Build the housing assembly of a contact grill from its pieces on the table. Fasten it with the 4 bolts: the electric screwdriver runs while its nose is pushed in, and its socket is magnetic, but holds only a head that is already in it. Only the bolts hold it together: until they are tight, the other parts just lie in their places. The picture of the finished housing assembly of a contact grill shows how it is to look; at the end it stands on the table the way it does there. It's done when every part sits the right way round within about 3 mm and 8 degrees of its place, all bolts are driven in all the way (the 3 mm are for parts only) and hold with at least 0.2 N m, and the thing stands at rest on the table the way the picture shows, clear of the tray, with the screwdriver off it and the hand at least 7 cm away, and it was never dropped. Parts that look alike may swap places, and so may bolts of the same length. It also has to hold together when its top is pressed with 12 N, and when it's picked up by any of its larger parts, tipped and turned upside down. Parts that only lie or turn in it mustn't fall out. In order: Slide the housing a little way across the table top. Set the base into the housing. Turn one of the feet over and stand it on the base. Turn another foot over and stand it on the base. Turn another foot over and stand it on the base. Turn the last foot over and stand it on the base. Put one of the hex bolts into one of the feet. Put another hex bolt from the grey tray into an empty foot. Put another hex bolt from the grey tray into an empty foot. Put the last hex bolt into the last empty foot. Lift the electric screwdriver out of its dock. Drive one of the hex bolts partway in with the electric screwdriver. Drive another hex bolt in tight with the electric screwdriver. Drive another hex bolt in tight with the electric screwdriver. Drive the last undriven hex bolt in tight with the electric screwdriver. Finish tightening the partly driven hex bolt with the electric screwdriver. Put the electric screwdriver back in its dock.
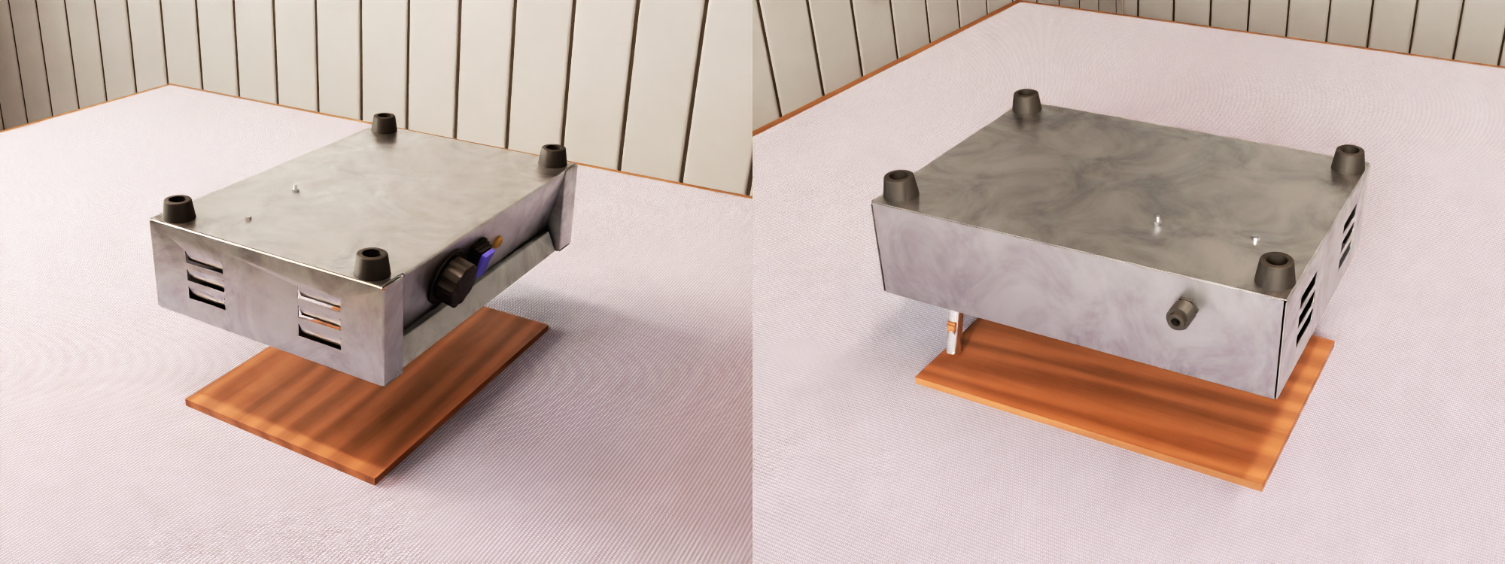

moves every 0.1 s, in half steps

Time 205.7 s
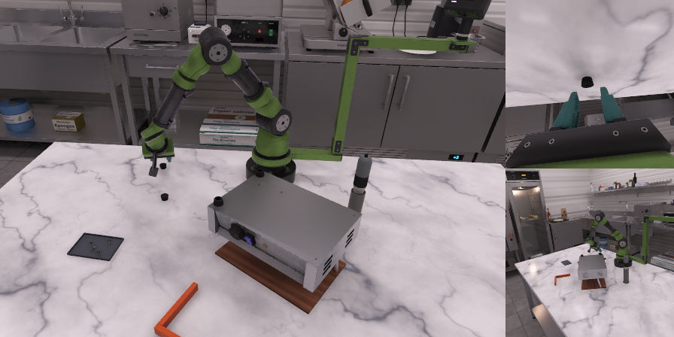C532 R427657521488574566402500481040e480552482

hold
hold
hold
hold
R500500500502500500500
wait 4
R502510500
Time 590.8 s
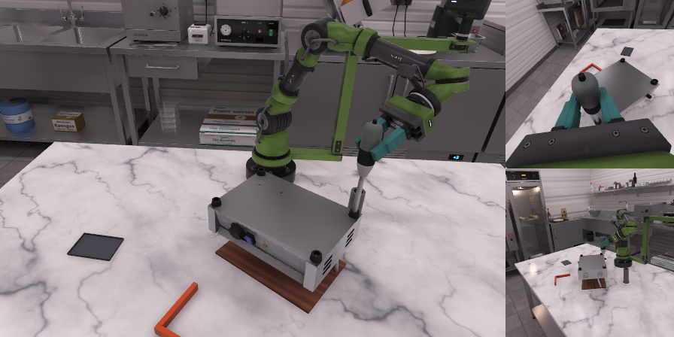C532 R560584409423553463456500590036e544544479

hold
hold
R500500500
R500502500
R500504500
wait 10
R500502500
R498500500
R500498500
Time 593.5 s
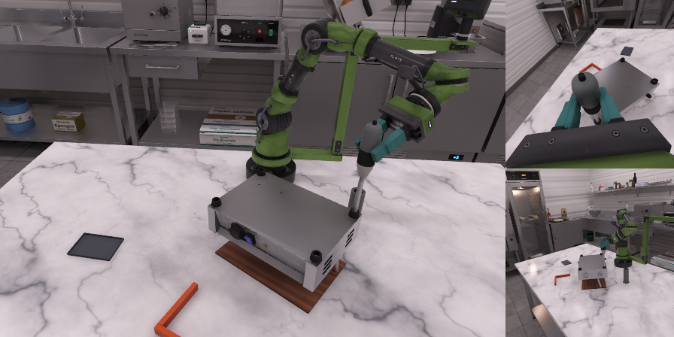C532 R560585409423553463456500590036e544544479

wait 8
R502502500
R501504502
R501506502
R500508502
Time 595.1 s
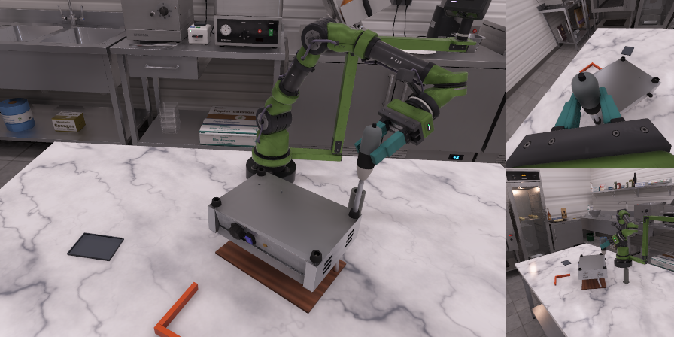C532 R560586409423552462456501590036e544544479

hold
R500508500
hold
hold
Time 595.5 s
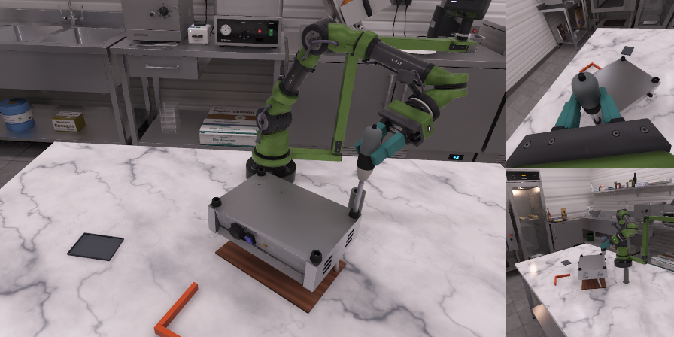C532 R560587409423552462456500590036e545544479

R501508502
hold
R499508504
hold
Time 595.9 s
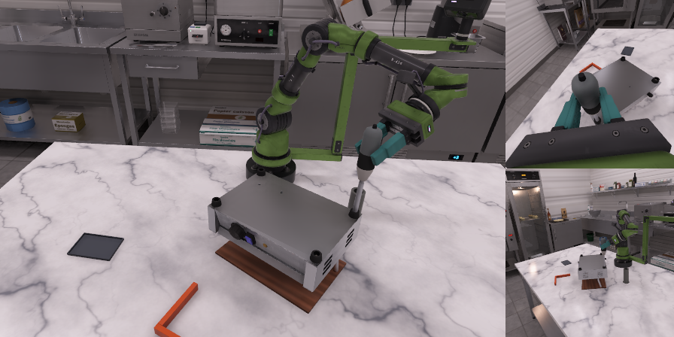C532 R560587409423552462456501590036e545544479

R498508501
hold
hold
R498506500
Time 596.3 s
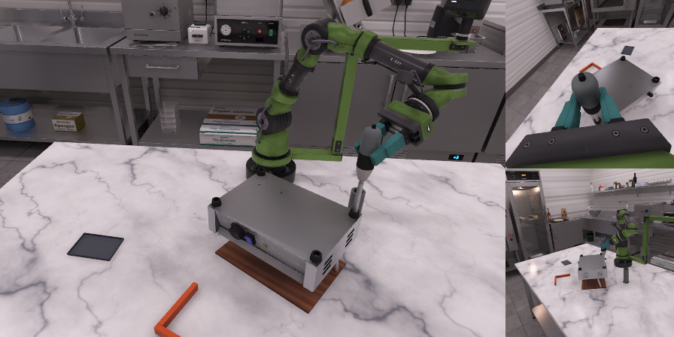C532 R560587409423552462456501590036e544544479

R498508500
R500508502
R500508502
hold
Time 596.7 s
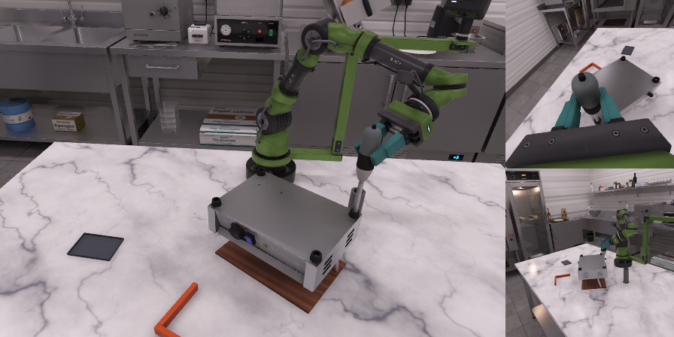C532 R560587409423552462456501590036e544544479

R500508502
hold
hold
hold
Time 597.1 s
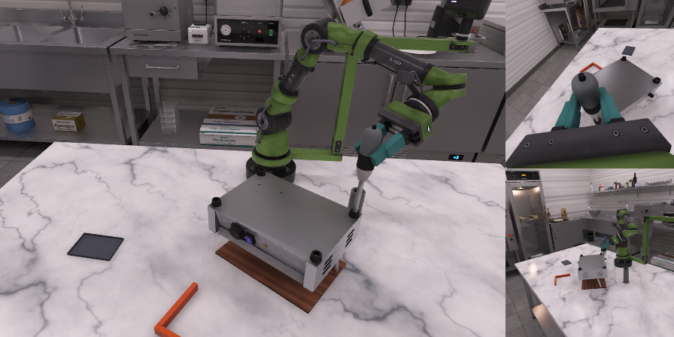C532 R560587409424552461455500589036e544544479

hold
hold
R500510502
R498510501
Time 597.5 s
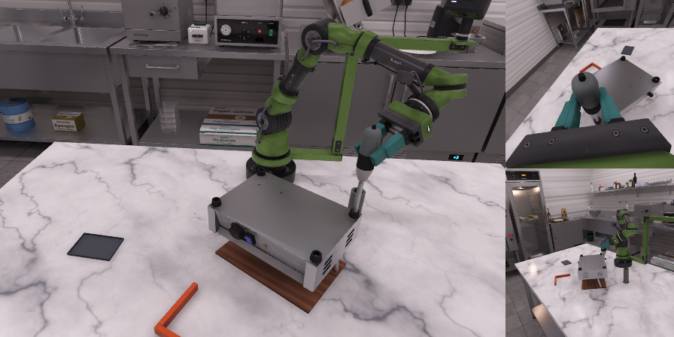C532 R560587409423552462456501590036e545544479

hold
hold
R500510502
hold
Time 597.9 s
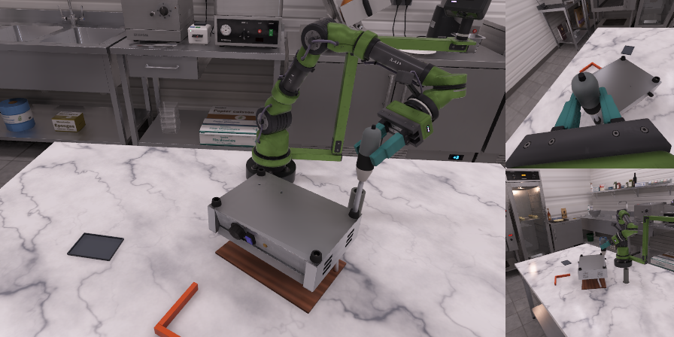C532 R560587409423552462456501590036e544544479

hold
hold
hold
hold
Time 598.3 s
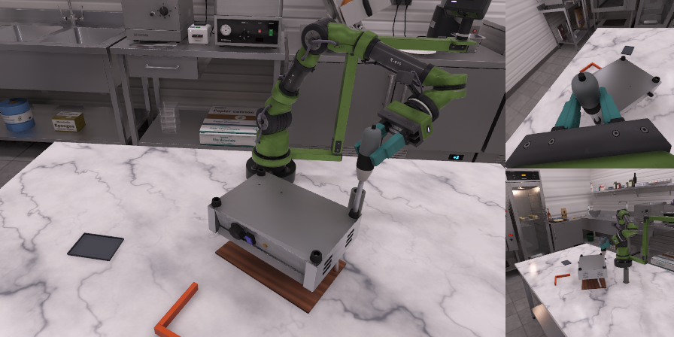C532 R560587409423552462456501590036e544544479

hold
hold
hold
hold
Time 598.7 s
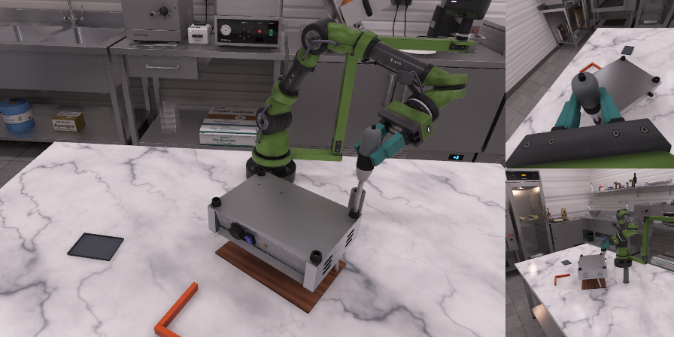C532 R560587409423552462456501590036e544544479

hold
hold
hold
hold
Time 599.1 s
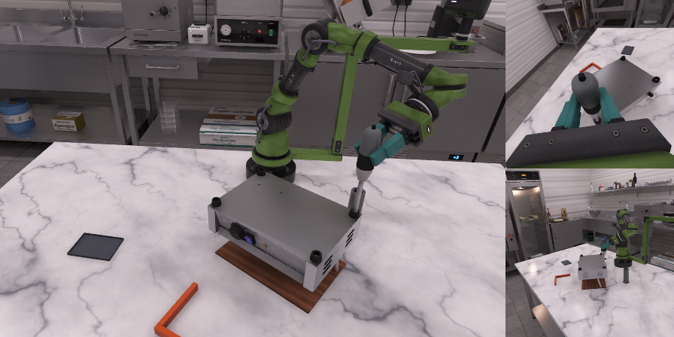C532 R560587409423552462456501590036e544544479

hold
hold
hold
hold
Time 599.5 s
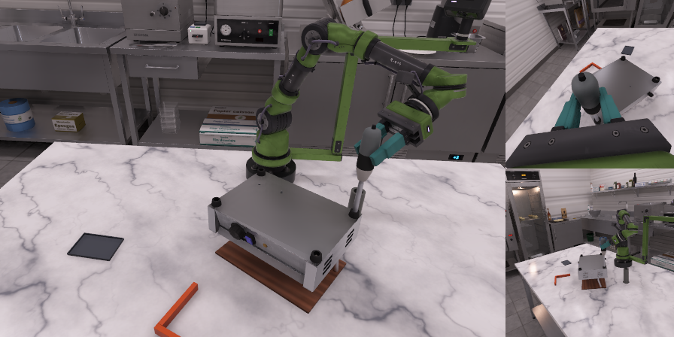C532 R560587409423552462456501590036e544544479

hold
hold
hold
hold
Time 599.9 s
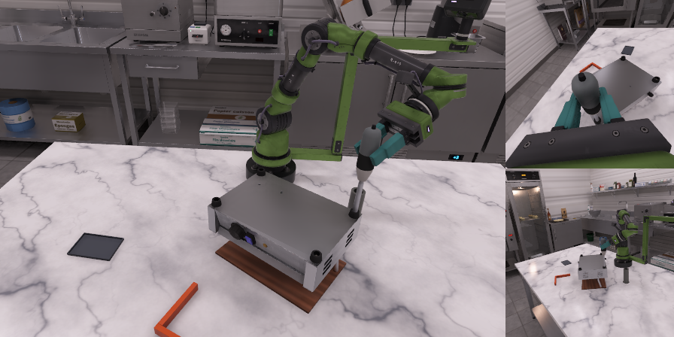C532 R560587409423552462456501590036e544544479

hold
hold
hold
hold
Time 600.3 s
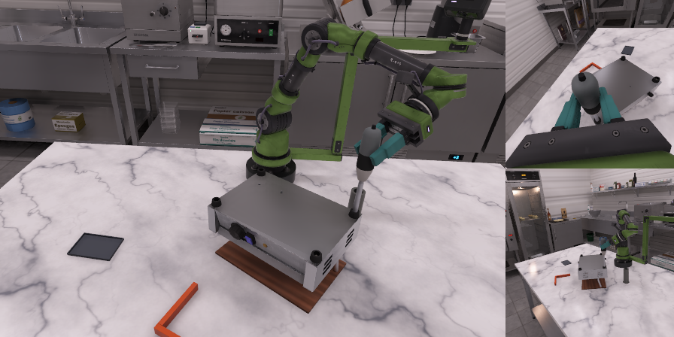C532 R560587409423552462456501590036e544544479

hold
hold
hold
hold
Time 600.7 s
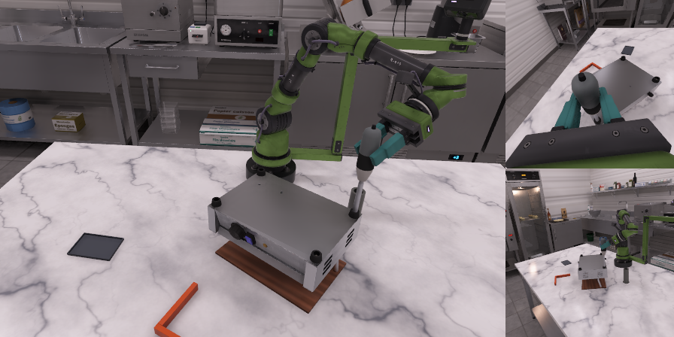C532 R560587409423552462456501590036e544544479

hold
hold
hold
hold
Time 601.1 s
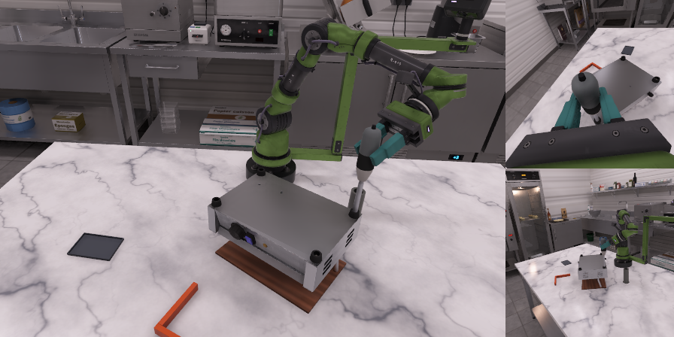C532 R560587409423552462456501590036e544544479

hold
hold
hold
hold
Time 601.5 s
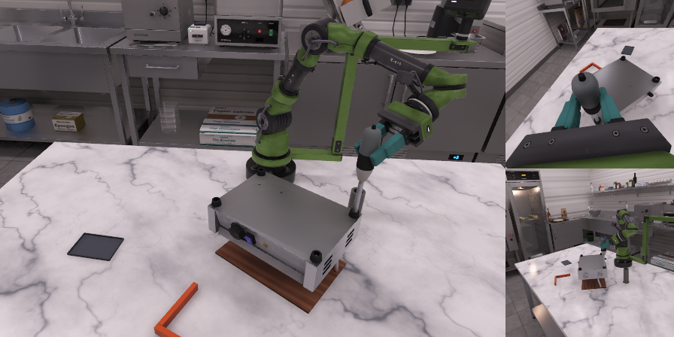C532 R560587409423552462456501590036e544544479

hold
hold
hold
hold
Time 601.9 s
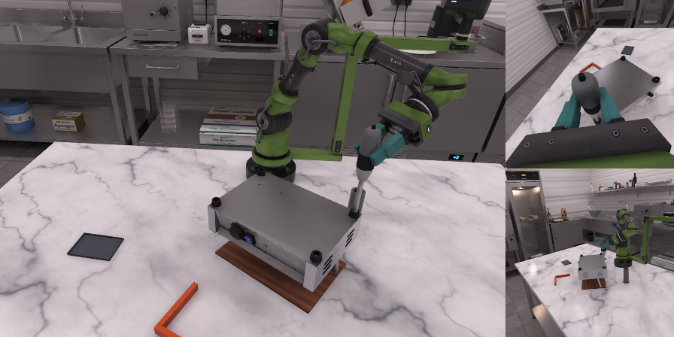C532 R560587409423552462456501590036e544544479

hold
hold
hold
hold
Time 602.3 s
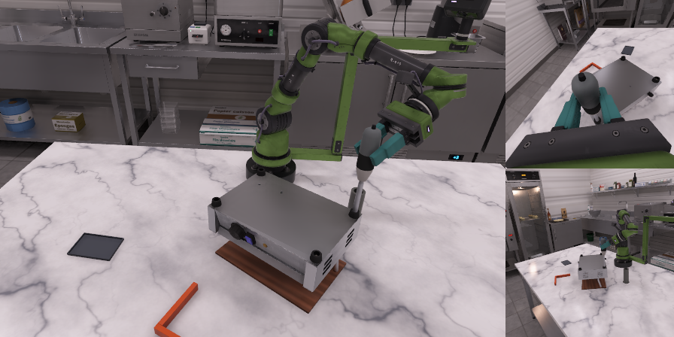C532 R560587409423552462456501590036e544544479

hold
hold
hold
hold
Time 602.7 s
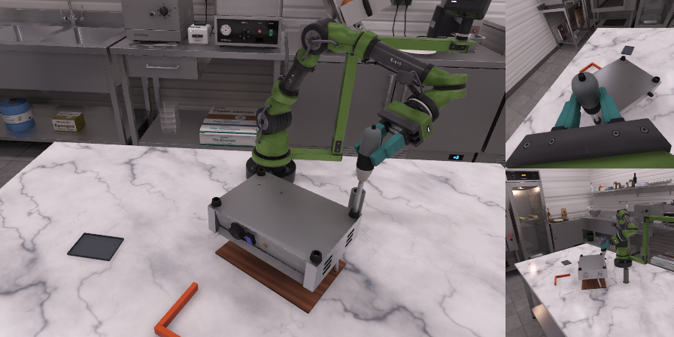C532 R560587409423552462456501590036e544544479

hold
hold
hold
hold
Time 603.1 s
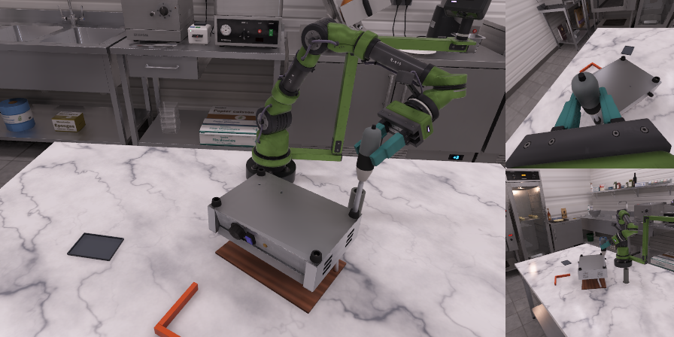C532 R560587409423552462456501590036e544544479

hold
hold
hold
hold
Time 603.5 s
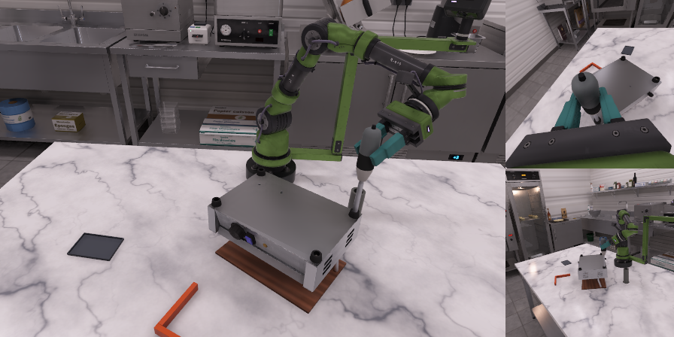C532 R560587409423552462456501590036e544544479

hold
hold
hold
hold
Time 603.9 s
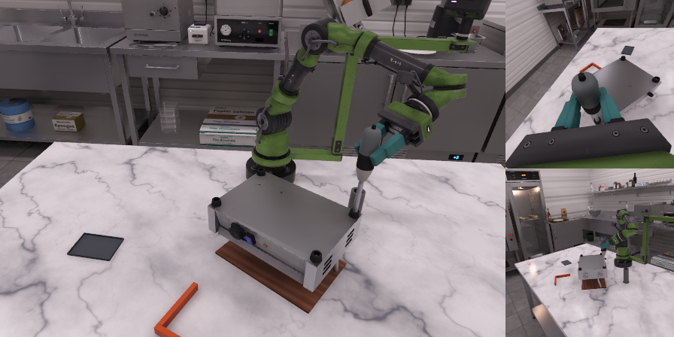C532 R560587409423552462456501590036e544544479

hold
hold
hold
hold
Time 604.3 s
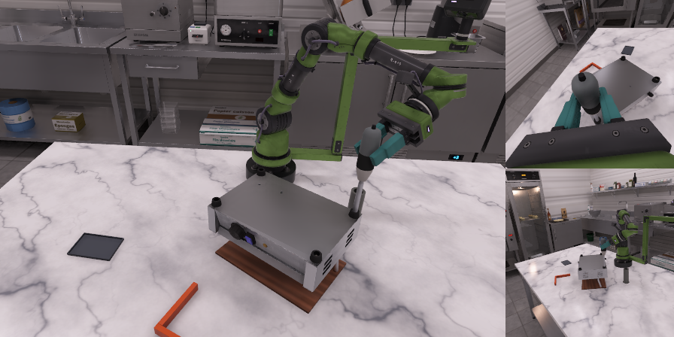C532 R560587409423552462456501590036e544544479

hold
hold
hold
hold
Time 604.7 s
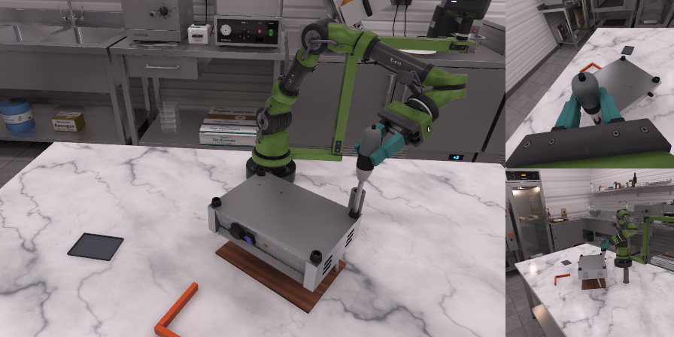C532 R560587409423552462456501590036e544544479

hold
R498508501
R498492501
R499474504
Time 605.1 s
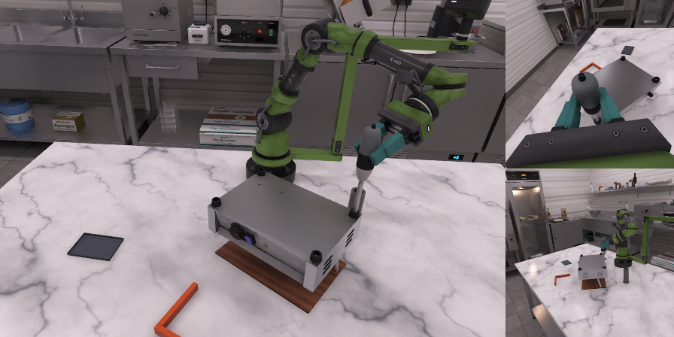C532 R560586409423552462456501590036e544544480

R507464522
R515458540500498500500
R527480562500494500500
R533500578500494502500
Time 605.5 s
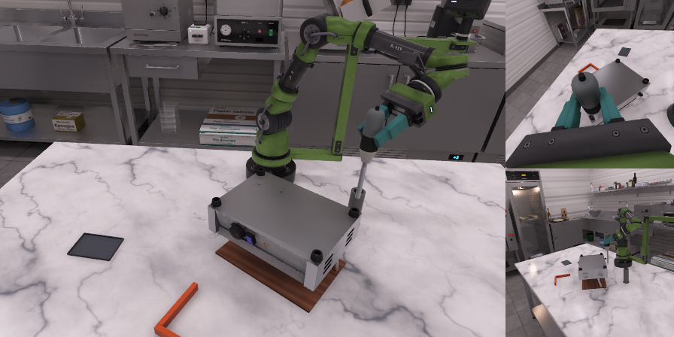C532 R563580418425553461454500589036e544541485

R535510586500494502500
R534512586500496500500
R533514588500496500500
R534518586500494500500
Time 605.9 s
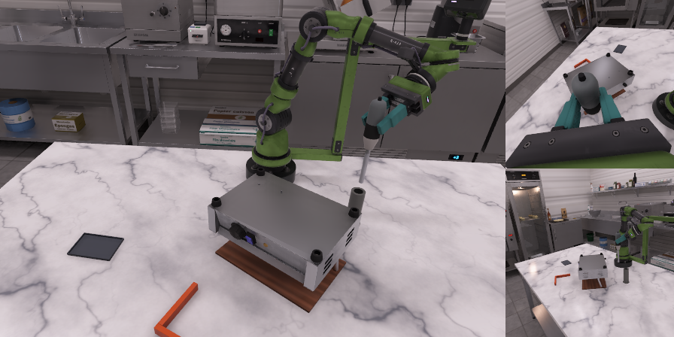C532 R571583437426552458451500587036e544539493

R527528570e501500506
R517538549500498500500
R506542526
R502536511
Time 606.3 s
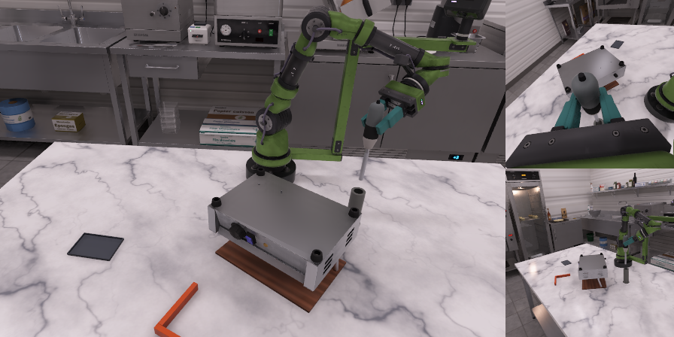C532 R575591449427552456448500586036e544539493

R500520502
R502506500
hold
hold
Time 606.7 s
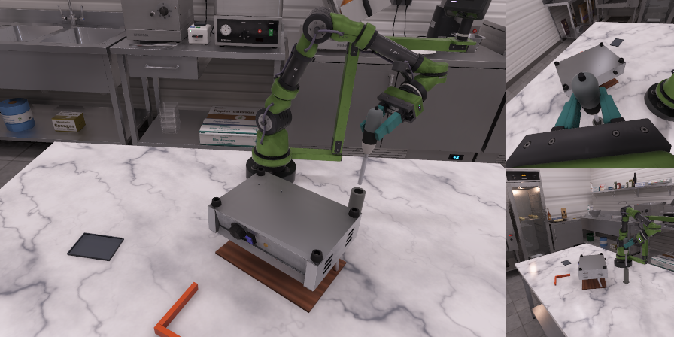C532 R575593449427552456448500586036e545540492

hold
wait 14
R500508500
R500520500
R500532500
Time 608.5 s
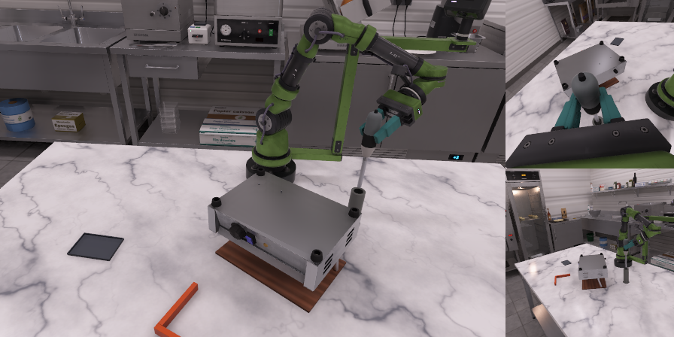C532 R575597449427552456448500586036e546540491

R500540500
R500546498
R500548500
R500550502
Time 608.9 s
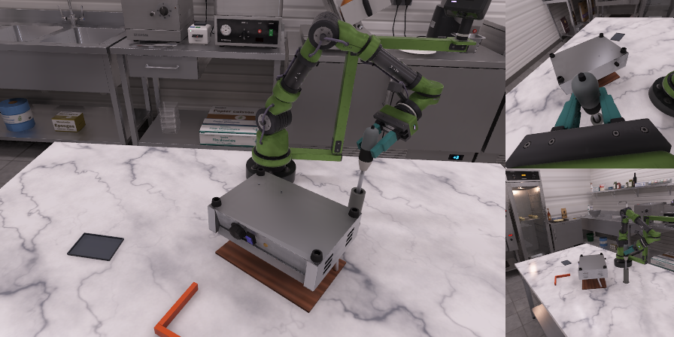C532 R575607449427552456448500586036e548542487

R500550500500500498500
R500550500
R500548502e513518470
R500542502
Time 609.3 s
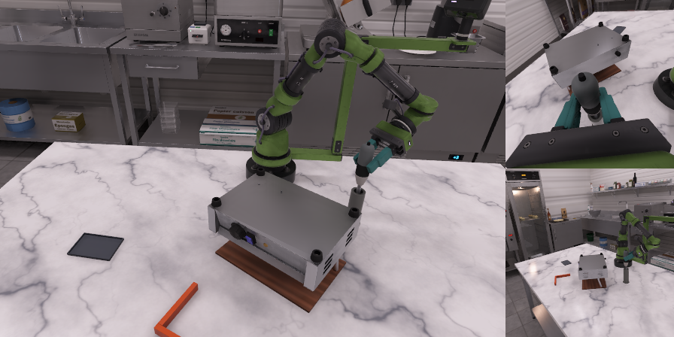C532 R575618449427553456448500586036e551546482

R500534500
R500526500
R500520498
R502514499
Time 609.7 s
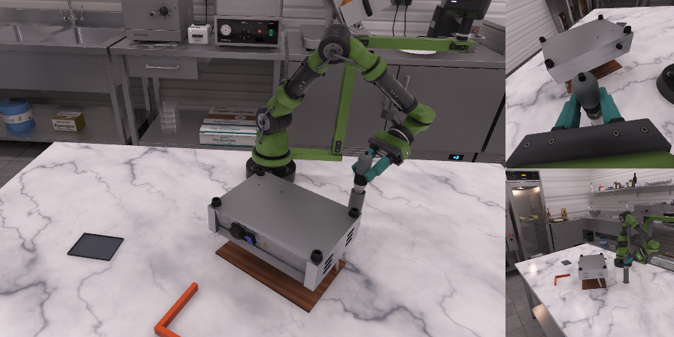C532 R575624448427553456448500586036e553548478

R502512500
R500510502
R500504500
hold
hold
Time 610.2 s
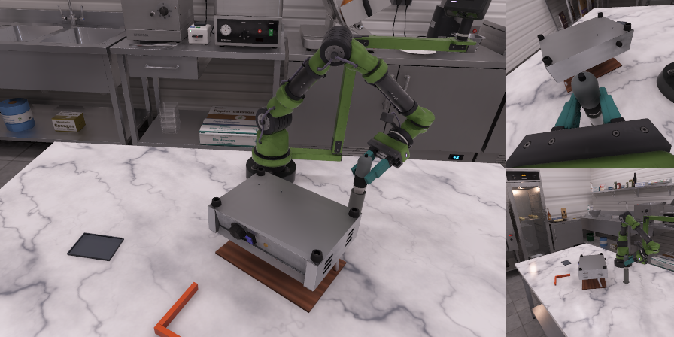C532 R575626449427553456449500586036e554549477

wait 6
R500500498500500500530
hold
hold
hold
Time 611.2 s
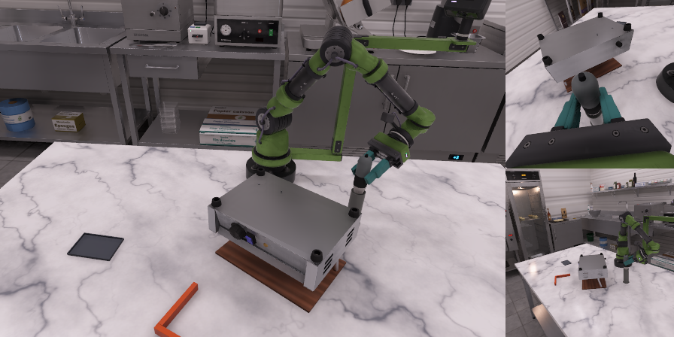C532 R575626449427553456448500586042e554549477

R498502500
hold
R503500503
R518498512
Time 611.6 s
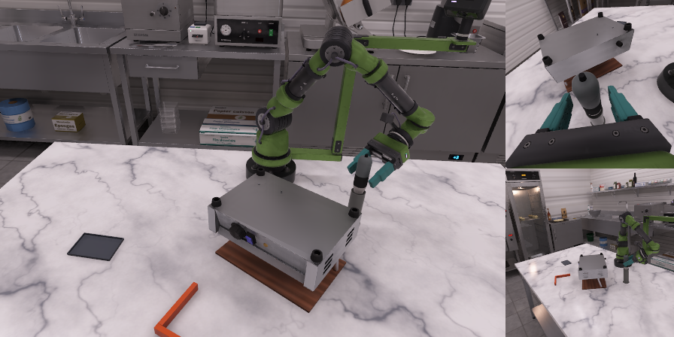C532 R575626449427553456449500586066e555549477

R534494522
R545490529
R549484530
R540476524
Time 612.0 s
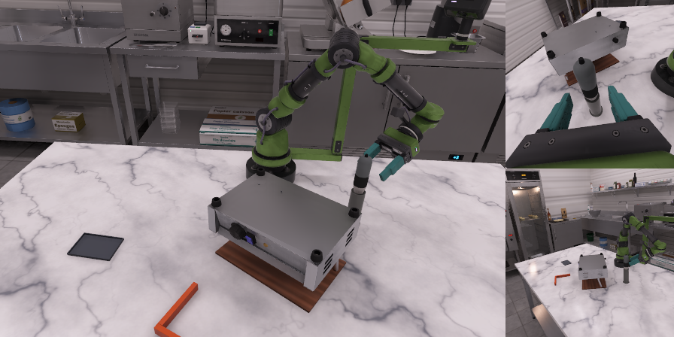C532 R584624454427553456449500586066e561552480

R527474517
R514482509
hold
hold
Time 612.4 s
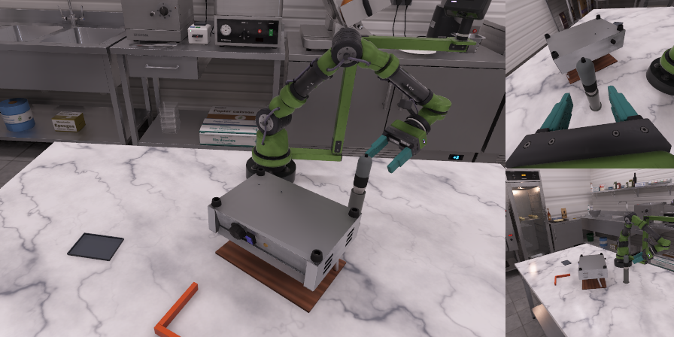C532 R588620457427553456449500586066e562551483

hold
hold
hold
hold
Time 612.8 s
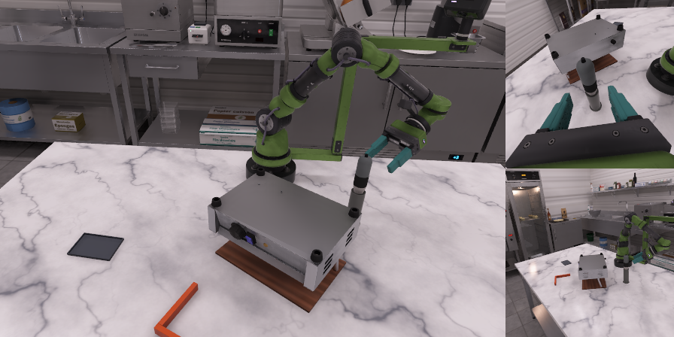C532 R588620457427553456449500586066e562551483

hold
hold
hold
hold
